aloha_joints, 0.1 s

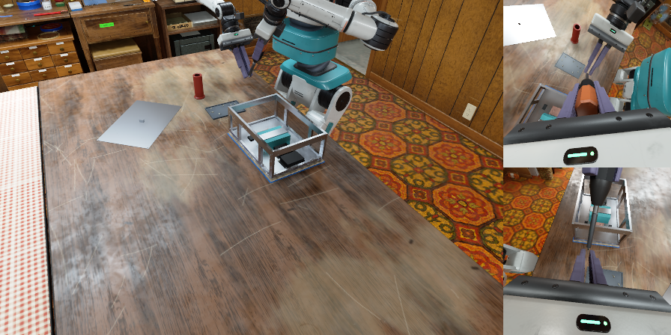R joints 85 40 -93 121 -96 44 2, 390 39 921, 10 66 -74, 98 -17 -2, 10. L joints 93 54 -74 105 -59 86 -8, 410 131 1043, -11 -52 -85, -87 -35 33, 34. Torso joints 331. Base. Camera 1174 1041 1522, -48 -59 -65, -78 63 0
[1.619, 0.936, -1.286, 1.828, -1.037, 1.496, -0.147, 0.26, 1.489, 0.697, -1.626, 2.111, -1.678, 0.775, 0.029, 0.08, 0.331, 0.000, 0.000, 0.000]

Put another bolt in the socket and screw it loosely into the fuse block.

[1.645, 0.936, -1.283, 1.774, -1.041, 1.569, -0.185, 0.19, 1.514, 0.694, -1.620, 2.098, -1.640, 0.815, 0.013, 0.08, 0.331, 0.000, 0.000, 0.000]
